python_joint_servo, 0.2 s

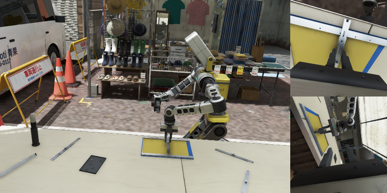R joints 42 6 -63 82 -59 37 -168, 387 211 911, -12 99 0, 1 0 100, 40. L joints 91 94 -111 113 -98 71 -68, 310 444 793, 0 0 -100, -100 -4 0, 18. Torso joints 350. Base. Camera 381 1866 1608, 6 -94 -34, -100 -8 5
right.servo_j([0.741, 0.113, -1.097, 1.429, -1.036, 0.649, -2.926])
right.gripper.move(0.040)
left.servo_j([1.586, 1.642, -1.938, 1.972, -1.714, 1.248, -1.184])
left.gripper.move(0.018)
torso.move(0.350)
base.move(0.000, 0.000, 0.000)

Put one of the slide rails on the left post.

right.servo_j([0.740, 0.113, -1.097, 1.430, -1.037, 0.648, -2.926])
left.servo_j([1.571, 1.609, -1.948, 1.947, -1.715, 1.221, -1.175])
left.gripper.move(0.009)
